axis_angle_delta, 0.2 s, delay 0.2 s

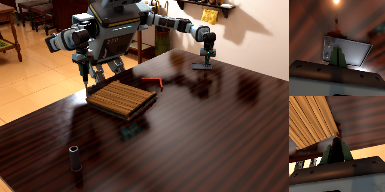R 534 -502 211, 0 -1 -100, 17 -99 1, 29. L 613 440 28, 1 -1 -100, -74 -67 0, 2. Base. Camera 1921 -1150 920, -69 53 -50, 61 79 0

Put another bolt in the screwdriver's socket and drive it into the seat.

right position: -0.4 4.0 3.9; rotation: 0.79 -0.58 0.20 0.3; gripper: 0.0
left position: -3.1 -4.9 2.6; rotation: -0.90 -0.17 -0.40 10.9; gripper: 0.3
base: 0.0 0.0 0.0
